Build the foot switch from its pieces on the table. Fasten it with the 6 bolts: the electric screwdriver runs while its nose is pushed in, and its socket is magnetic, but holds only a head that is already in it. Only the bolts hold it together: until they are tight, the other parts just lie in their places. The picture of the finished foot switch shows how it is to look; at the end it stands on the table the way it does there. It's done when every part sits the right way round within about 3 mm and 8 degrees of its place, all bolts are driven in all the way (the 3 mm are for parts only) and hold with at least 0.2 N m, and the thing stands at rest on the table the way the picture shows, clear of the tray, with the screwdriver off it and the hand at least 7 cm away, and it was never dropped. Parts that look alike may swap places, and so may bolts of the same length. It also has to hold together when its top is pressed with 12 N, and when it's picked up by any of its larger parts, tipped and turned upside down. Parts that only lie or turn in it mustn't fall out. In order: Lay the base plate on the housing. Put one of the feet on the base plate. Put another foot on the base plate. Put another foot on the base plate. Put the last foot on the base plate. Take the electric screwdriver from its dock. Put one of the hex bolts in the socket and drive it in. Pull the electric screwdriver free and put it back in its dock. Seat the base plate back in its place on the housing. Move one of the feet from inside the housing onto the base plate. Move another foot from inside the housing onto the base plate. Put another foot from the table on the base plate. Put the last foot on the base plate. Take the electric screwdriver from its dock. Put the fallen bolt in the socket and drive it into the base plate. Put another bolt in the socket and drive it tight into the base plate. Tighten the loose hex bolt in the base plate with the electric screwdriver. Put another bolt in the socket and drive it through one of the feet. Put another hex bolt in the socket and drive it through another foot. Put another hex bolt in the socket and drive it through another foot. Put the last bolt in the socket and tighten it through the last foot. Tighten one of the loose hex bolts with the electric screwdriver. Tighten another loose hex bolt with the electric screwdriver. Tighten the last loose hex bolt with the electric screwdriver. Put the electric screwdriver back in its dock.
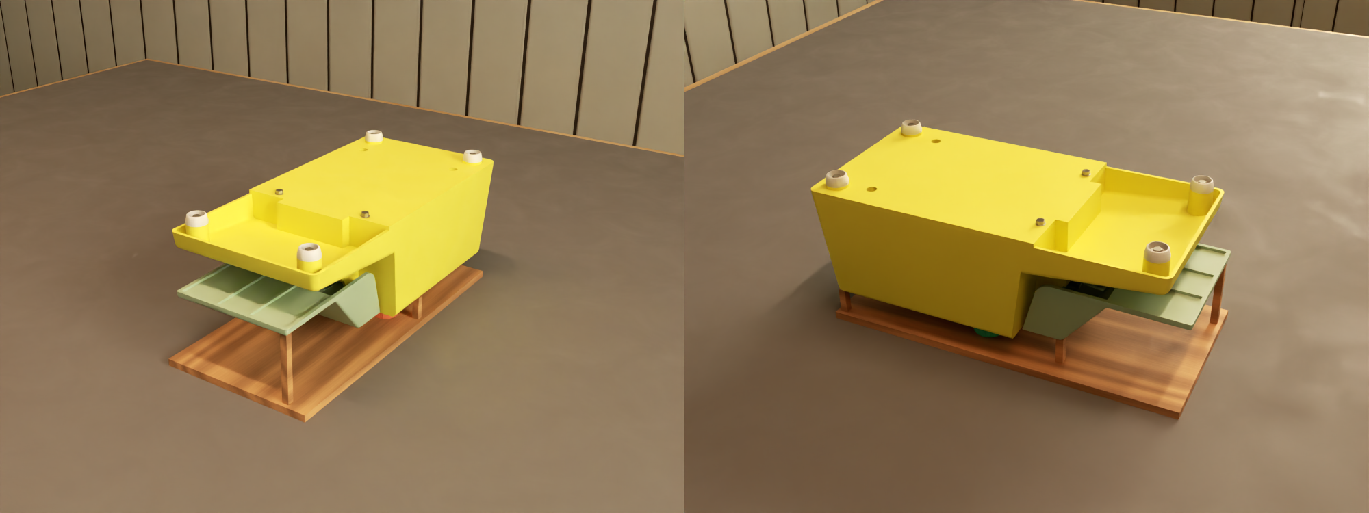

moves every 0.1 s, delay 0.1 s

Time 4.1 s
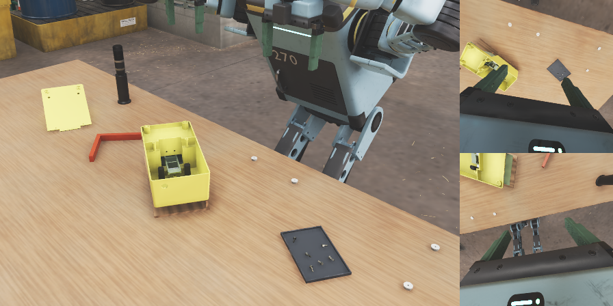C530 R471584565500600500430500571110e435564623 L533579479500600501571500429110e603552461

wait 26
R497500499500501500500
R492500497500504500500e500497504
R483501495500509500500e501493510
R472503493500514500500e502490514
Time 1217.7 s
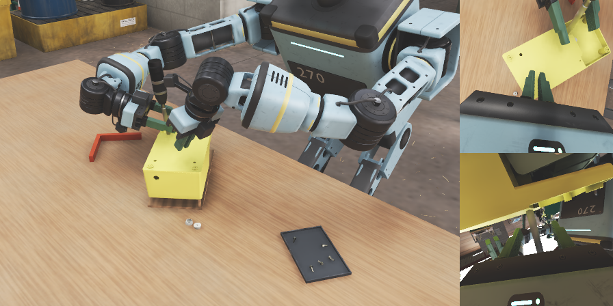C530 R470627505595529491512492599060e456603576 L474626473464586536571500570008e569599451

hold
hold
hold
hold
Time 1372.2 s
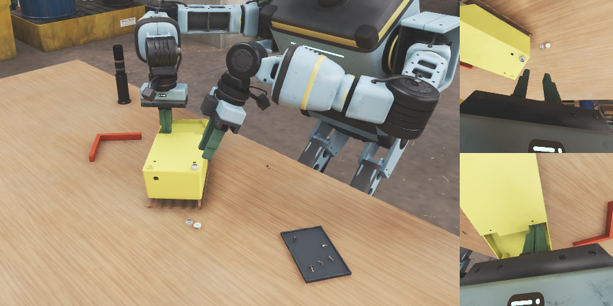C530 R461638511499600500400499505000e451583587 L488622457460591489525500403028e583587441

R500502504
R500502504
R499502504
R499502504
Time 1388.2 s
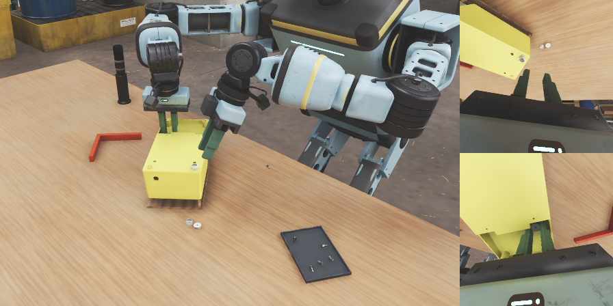C530 R462640513500600509400500505016e452584585 L488622457460591489525500403028e583587441

R500485499
R500485499
R500487499
R500492500
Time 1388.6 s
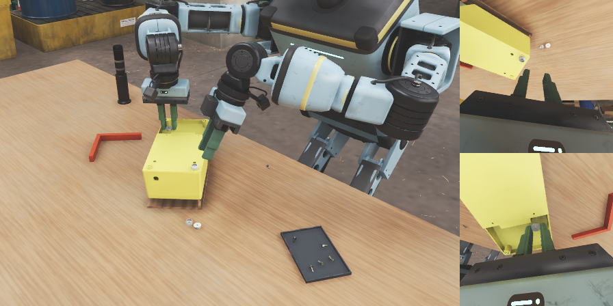C530 R462634513500600508400500505016e452580585 L488622457460591489525500403028e583587440

hold
R500499499 L500500500
hold
hold
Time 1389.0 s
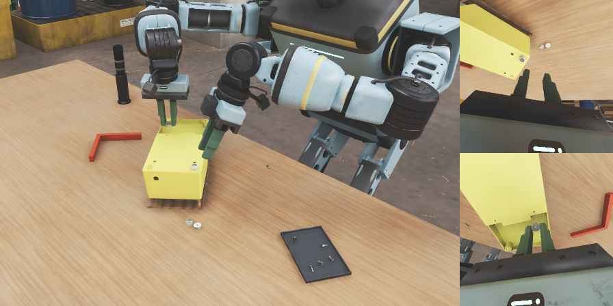C530 R462632513500600509400500505016e452579584 L488622457460591489525500403028e583587440

hold
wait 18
R500499500 L500499501501500501500
R501496500500501500500 L501497501503498503500
R502493499498503498500 L502494503505496506500
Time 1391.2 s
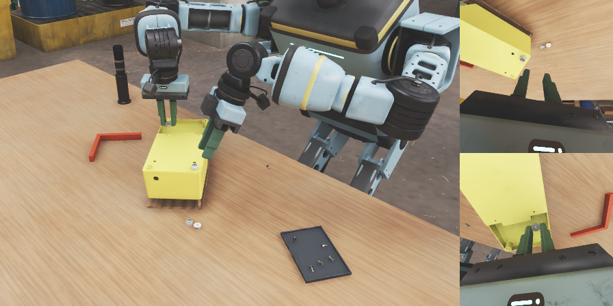C530 R462632513500600509400500506016e452579584 L488621457459590490526501403028e583588440

R502490498496507496500 L503491505508494510500
R503488497495512494500 L504487507513492513500
R504486496493518491500 L506483508516490516500
R505485495492522488500 L506480509519490518500
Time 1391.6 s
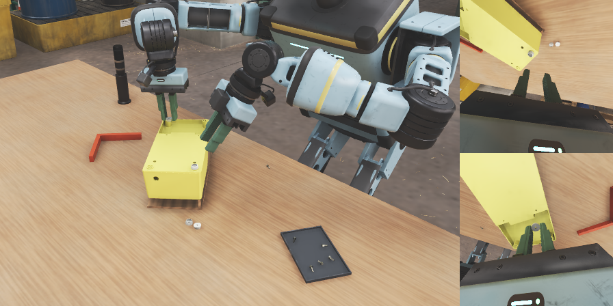C530 R464627511508600502402507519016e452579586 L490617460445584498534521408028e589591438

R506485495492523486500 L506479510520490518500
R506485494492524484500 L507479510521491517500
R506484494493524483500 L507479510522492517500
R506484494494524482500e498503517 L506479511523494516500
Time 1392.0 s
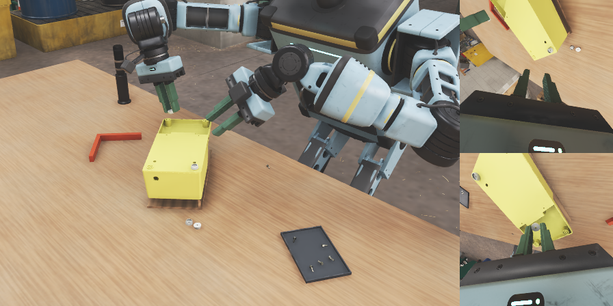C530 R466621509527595483419531549016e450581593 L493607464425565511537556425028e601598434

R506484493495523481500 L505479512524495515500
R507485493496522481500 L504479513525496515500
R507487493497521479500 L503482514525497514500
R507484492498520478500 L501480515525499513500
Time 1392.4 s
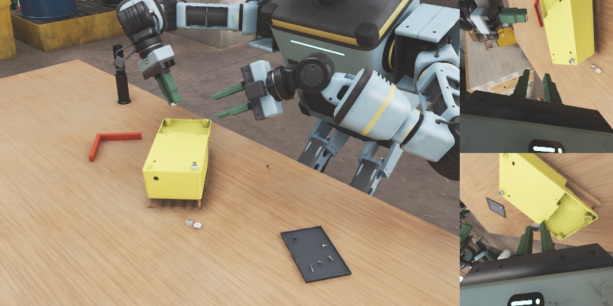C530 R469614506543583465452554569016e450583600 L495598469412540524526585454028e610606434

R507484492499519477500 L498482517524500512500
R508485492500518476500 L496486517521500511500
R508485491500517475500 L493491516517501508500
R508485491501516475500e499507509 L492494513511501506500
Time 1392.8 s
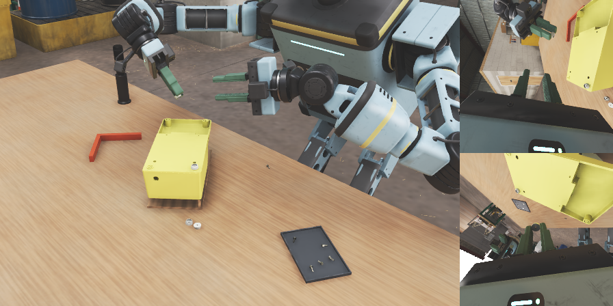C530 R472607503557565450494564576016e450587605 L494591476407515533511598486028e612616437

R509486491502514474500 L493497509506501503500e490510502
R509486491503513473500 L496499506
R509484491502512473500 L499498502500500501500
R510489491503510472500
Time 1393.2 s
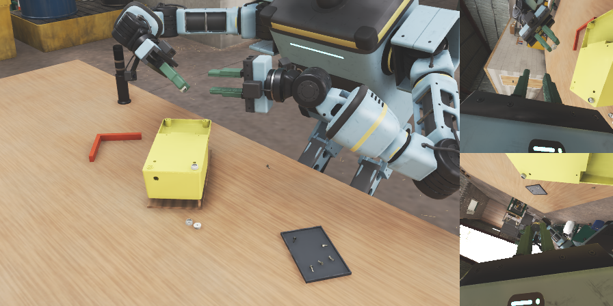C530 R476601499566542438535556575016e449590608 L491590480407509535507600494028e608620438

R510488490503508471500 L500500500
R510488489504507471500
R510488490504505471500
R510489490504504473500
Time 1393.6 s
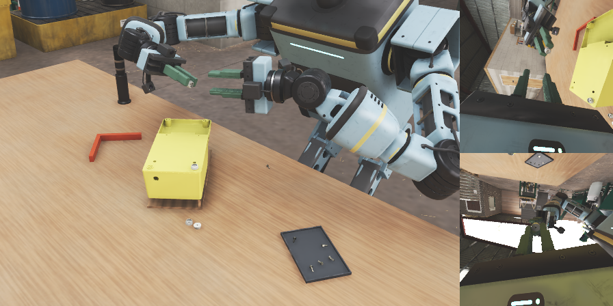C530 R480596494571515431563530571016e450597608 L491590480407508535507600494028e608621439

R511490489503503476500
R512492488502501480500
R512494487502501486500
R510496489501501492500
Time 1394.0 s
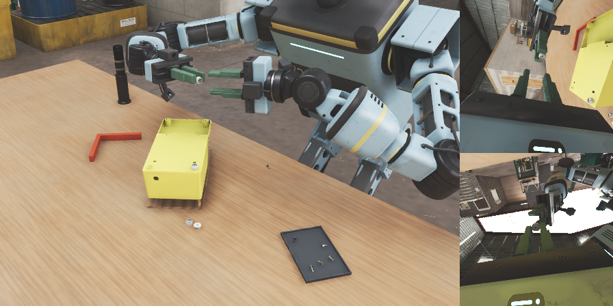C530 R485592489570494429571504570016e451604605 L491590480407508535507600494028e608621439

R508498493e500499493
R505500496
hold
hold
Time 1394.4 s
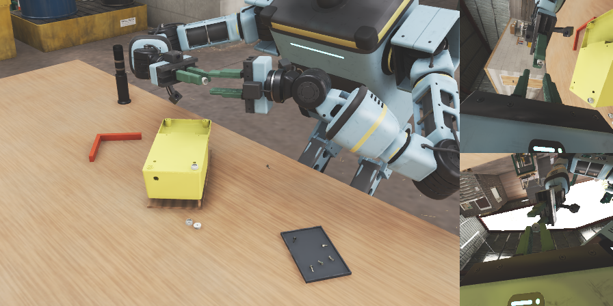C530 R488591486569492429572501570016e451605602 L491590480407508535507600494028e608621439

R500500500
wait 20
L498501502
L496502504
L494503507
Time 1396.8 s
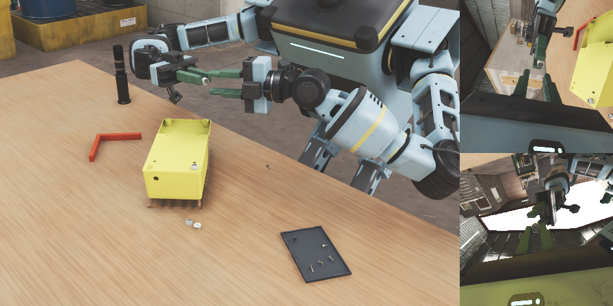C530 R488591486570492429572501570016e451605602 L491590480407508535507600494028e608621439

L493504509
L493504508
L494503506
L496502503
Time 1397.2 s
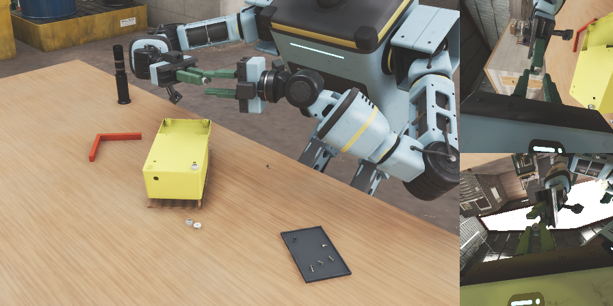C530 R488591486570492429572501570016e451605602 L488592484407508535506600494028e604623440

L498501502
hold
hold
L500500500500500500495
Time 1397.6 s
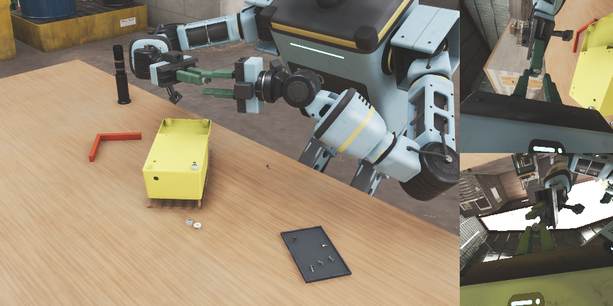C530 R488591486570492429572501570016e451605602 L487592485407508535507600494028e603623441

hold
L500500500500500500495
hold
L500500500500500500495
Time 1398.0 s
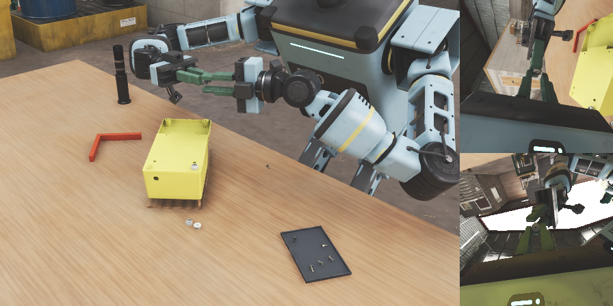C530 R488591486570492429572501570016e451605602 L487592485407508535507600494018e603623441

hold
L500500500500500500495
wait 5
R500500500500500500515
R500500500500500500512
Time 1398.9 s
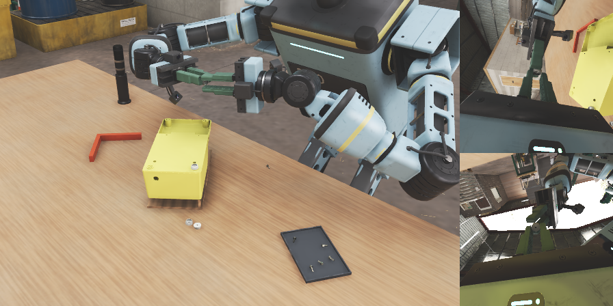C530 R488591486570492429572501570016e451605602 L487592485407508535507600494016e603623441

hold
hold
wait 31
R498500501 L502500499
R496500503 L504501499498500499500
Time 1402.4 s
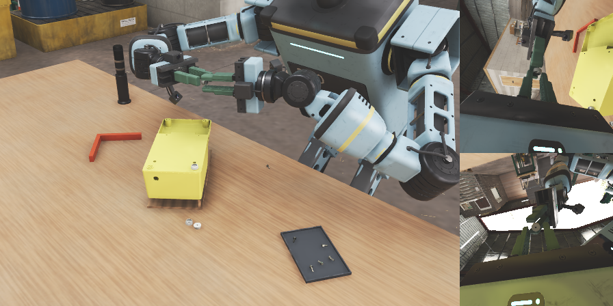C530 R488591486570492429572501570028e451605602 L487592484407508535507600494016e603623441

R493498507 L506504502493500498500
R491494509 L506507506488501497500
R489486511 L505511513483503495500
R488478511 L503514520477504493500
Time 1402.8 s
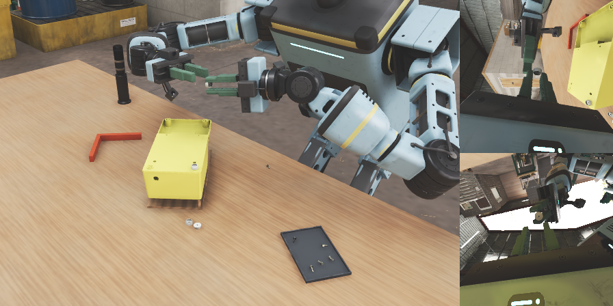C530 R485589489570492429572501570028e451604604 L490594486407516534510598481016e604621440

R489470510 L500516525474505492500
R492464507 L497516527473507491500
R495464504 L495516528473509491500
R498469502 L494516527473510491500
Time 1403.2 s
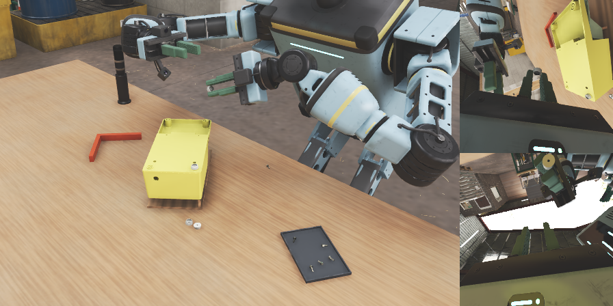C530 R481575493569492429572501570028e450598607 L489601497414540532517581444016e597612438

R500478501 L494517527474511490500
R500486500e499490499 L494517527474512490500
R500494500 L494517527475514490500e465468514
R500498500 L494518526477515489500
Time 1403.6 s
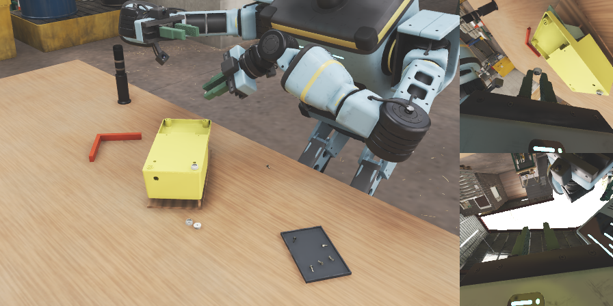C530 R481567493570492429572501570028e449593606 L487609509426562526513551415016e582600442

L494519526478516489500
L495521525479517489500
L496522522480518488500
L496523520482518488500
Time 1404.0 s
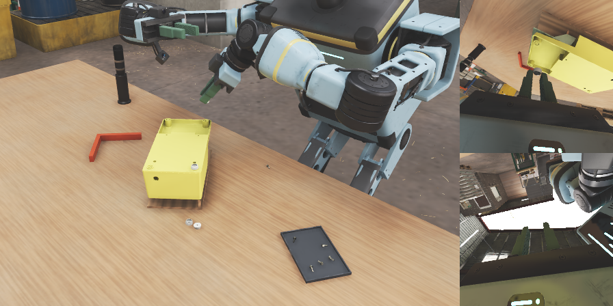C530 R481567493569492429572501570028e449592607 L484618519443580518495519402016e567589451

L498522516486515490500
L499520511490512493500
L499515506494508496500
L500510503497504498500
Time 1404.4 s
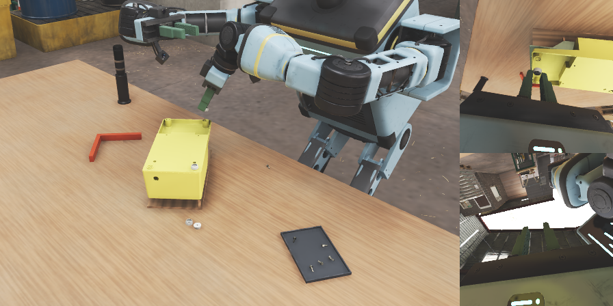C530 R481567493569492429572501570028e449592607 L484627525458590512476502403016e558585460

L500505501
hold
hold
hold
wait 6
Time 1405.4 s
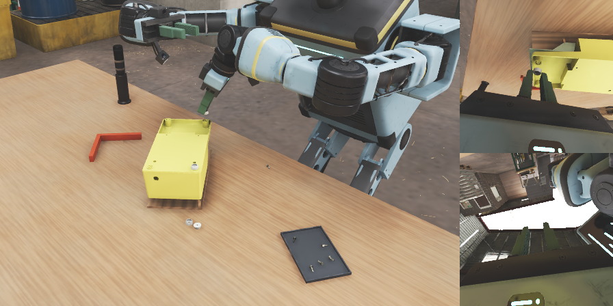C530 R481567493569492429572501570028e449592607 L483629526459591512474501403016e557586462

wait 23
L500502500
L501504500
L501507500
L501509500
L500510501
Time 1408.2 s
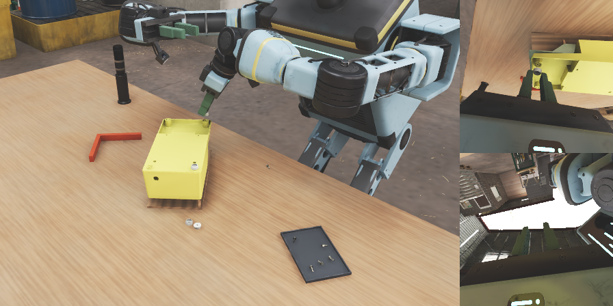C530 R481567493569492429572501570028e449592607 L484630526459591511474500403016e557586461

L500508501
L500505500
L500503500
hold
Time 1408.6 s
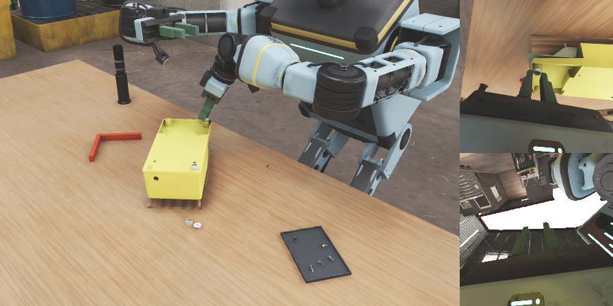C530 R481567493569492429572501570028e449592607 L484634526459591512474501403016e557588461

hold
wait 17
L500500500499500500514
L500500500499500500513
hold
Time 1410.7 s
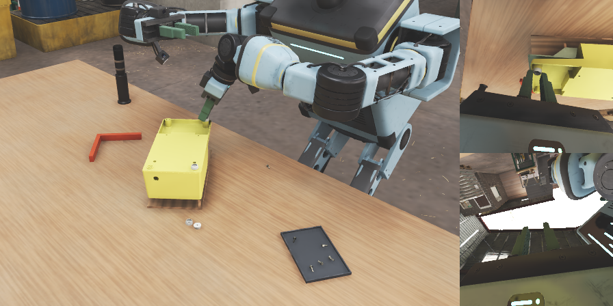C530 R481567493569492429572501570028e449592607 L484634526459591511474500403019e557588462

hold
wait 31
R498498502 L500498500
R495495505 L500496500501499499500
R490488510 L499492498502496499500
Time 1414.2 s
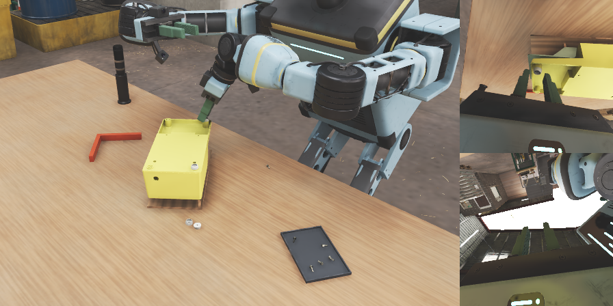C530 R480566494570492429572501570028e449592607 L484633526459591511474500403029e557588462

R486483515 L498488496504492499500
R483480518 L497484493507486498500
R483479518 L495482490510480496500
R486483514 L493483487513475495500
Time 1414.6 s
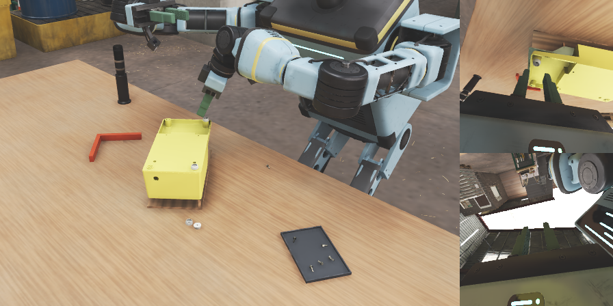C530 R474559501569492428572501570028e450589611 L483628524460591512490508401029e557586461

R490489509 L493484486514471495500
R494494505 L494484484515470494500
L494484483515470494500
L494485482514470494500
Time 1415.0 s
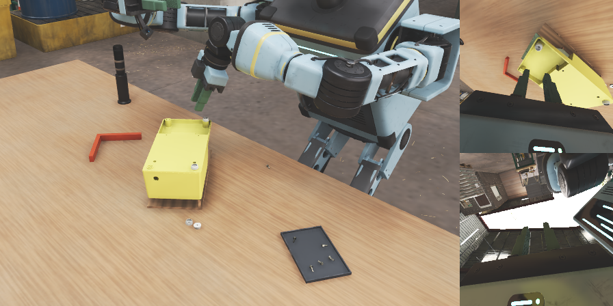C530 R470555504569492428572501570028e450587613 L480620517462591515533528410029e558585460

L493486482514470494500
L493487482514470494500
L494488481514469493500
L494489480514469493500
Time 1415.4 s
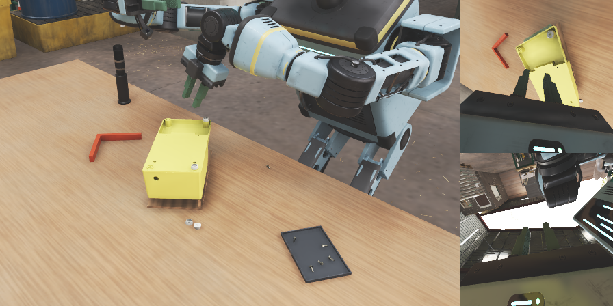C530 R470555504569492428572501570028e450587613 L477615510464592517571539442029e559584459

L494490479513470493500
L495491479513470493500
L495492478514470493500
L495494477513470492500
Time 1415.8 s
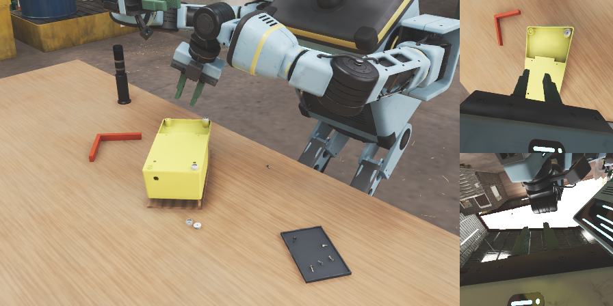C530 R470555504569492428572501570028e450587613 L474610501466592520592537489029e560583458

L495496478513470492500
L495497478513469492500
L496498477513469492500
L497500477512470492500
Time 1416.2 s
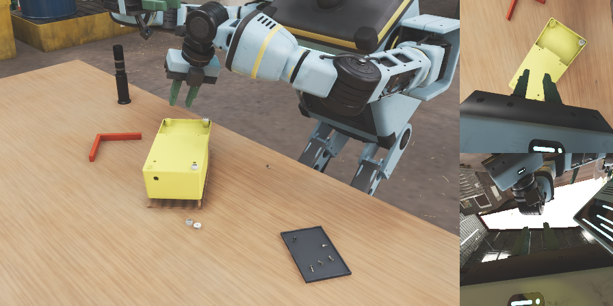C530 R470555504569492428572501570028e450587613 L472608491467592522590523538029e560583458

L498501477512470491500
L498503477512469491500
L498504478512470491500
L498506478512470491500
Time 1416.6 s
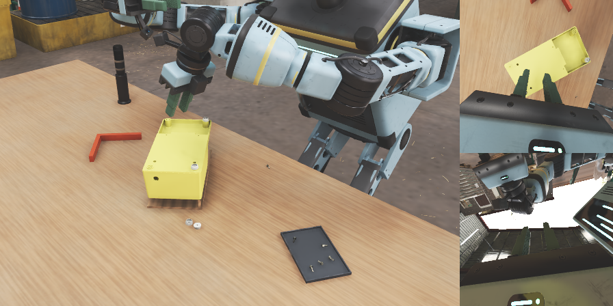C530 R470555504569492428572501570028e450587613 L471609481469592524564502576029e561583457

L499507477512469490500
L500509478511469490500
L500511479511470490500
L500512480511470490500
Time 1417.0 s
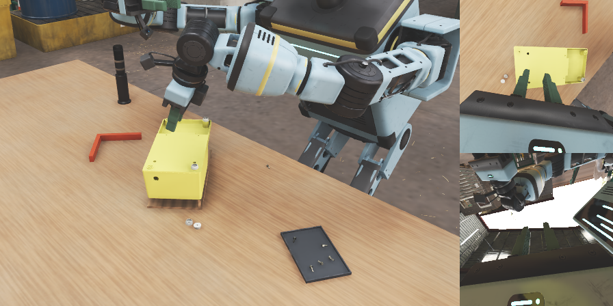C530 R470555504569492428572501570028e450587613 L471612471471592527522479595029e561583457

L501513481511470490500
L502514482511470490500
L503515482511469489500
L503517484510469489500
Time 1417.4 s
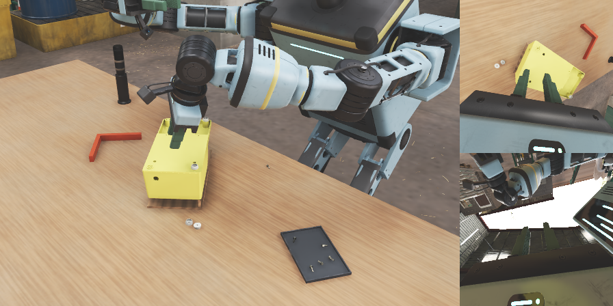C530 R470555504569492428572501570028e450587613 L471618463472591529475463590029e561585457

L503518485510470489500
L504519486510470489500
L504520488510470488500
L505521490510469488500
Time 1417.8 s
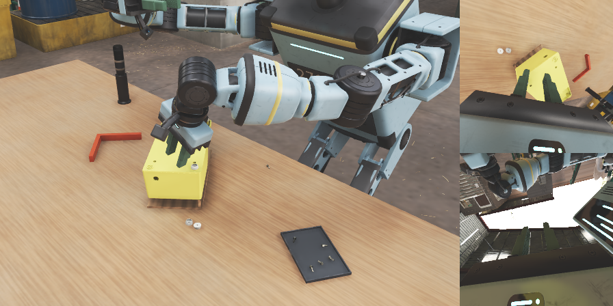C530 R470555504569492428572501570028e450587613 L473626456474591531432460562029e562589456

L505521492510469488500
L506522492510470488500
L506522494510470488500
L505515496506479491500
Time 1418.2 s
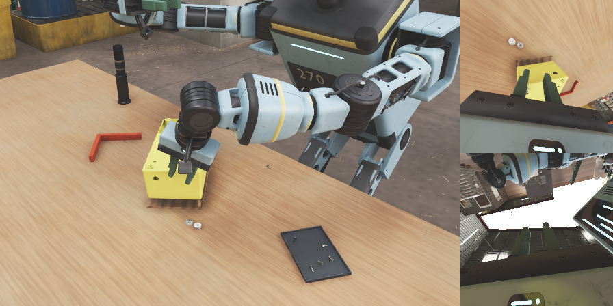C530 R470555504569492428572501570028e450587613 L475636453476591533407469518029e562593456

L502506499502491496500
L500500500
L500500500
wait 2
L502506499503493497500
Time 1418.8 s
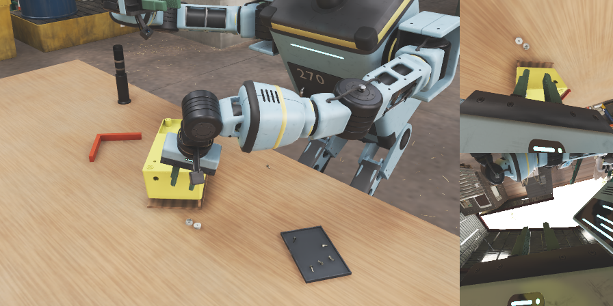C530 R470555504569492428572501570028e450587613 L476638452477591533403474504029e563595455

L504515498507480492500
L506521497508473488500
L506523497508472488500
L505522498507476490500
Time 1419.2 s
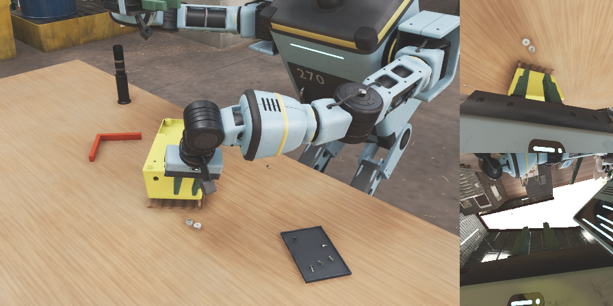C530 R470555504569492428572501570028e450587613 L478644451478591535404485478029e564598455

L504520500505482492500
L502516500503489495500
L501511500502495498500
L500506500501498499500
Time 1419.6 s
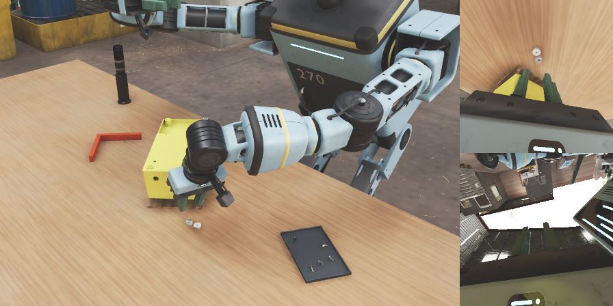C530 R470555504569492428572501570028e450587613 L479652451479591536413499452029e565602455

hold
hold
hold
hold
hold
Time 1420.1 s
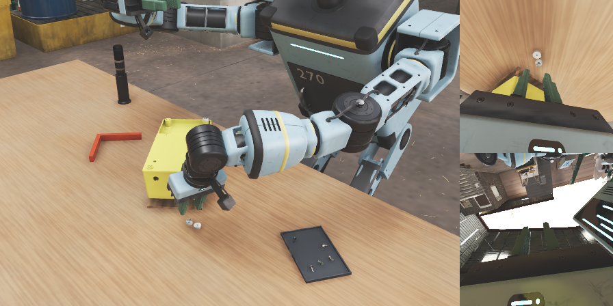C530 R470555504569492428572501570028e450587613 L479654451479591536413500450029e564602455

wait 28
L500503501
L499506502
L497512503
L496516504
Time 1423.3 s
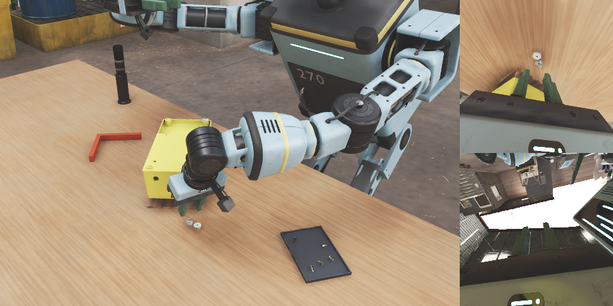C530 R470555504569492428572501570028e450587613 L479656451479591536413500450029e564603455

L496516503
L498512502
L500508501
L500505500
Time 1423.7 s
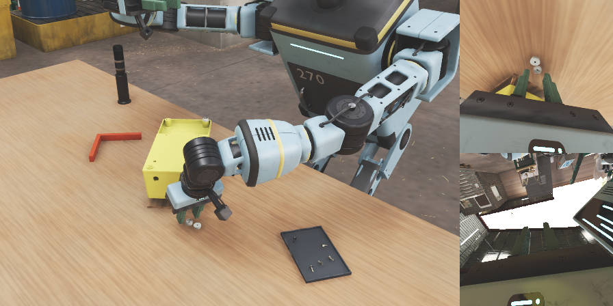C530 R470555504569492428572501570028e450587613 L478662453479591536413500450029e562606458

hold
hold
L500500500500500500495
hold
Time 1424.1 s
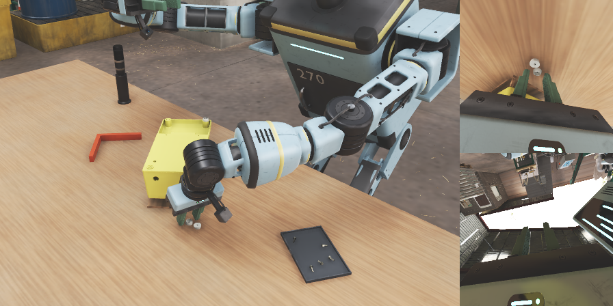C530 R470555504569492428572501570028e450587613 L478663453479591536413500450028e562606459

L500500500500500500495
hold
L500500500500500500495
hold
